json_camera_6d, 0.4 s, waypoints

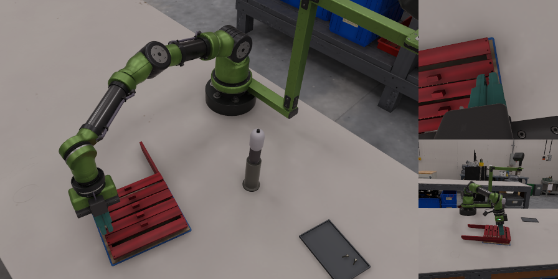R -241 201 955, 10 80 59, -89 34 -30, 5. Camera 910, 0 -68 -73
{"arm": {"position": [-0.241, 0.201, 0.955], "rotation": [0.441, 0.491, -0.751, -0.891, 0.337, -0.303], "gripper": 0.005}}

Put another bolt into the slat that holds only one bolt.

{"arm": {"position": [-0.245, 0.208, 0.953], "rotation": [0.451, 0.527, -0.720, -0.888, 0.341, -0.307], "gripper": 0.000}}
